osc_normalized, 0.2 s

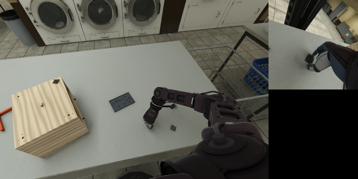R 346 -251 17, 0 0 -100, -51 86 0, 18, tips 12 18 105, 13 60 105, 6 37 62, -9 34 55, -17 33 50. Base. Head -26 51. Camera 119 -36 710, 56 -27 -78, -44 -90 0

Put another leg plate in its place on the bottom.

[0.003, -0.002, -0.012, 0.000, 0.000, 0.000, 0.55, 0.000, 0.000, 0.000, 0.000, 0.000, 0.000, 0.000, 0.000, 0.000, 0.000, 0.000, 0.000, 0.000, 0.000, 0.000, 0.000, 0.000, 0.000, 0.000, 0.000]
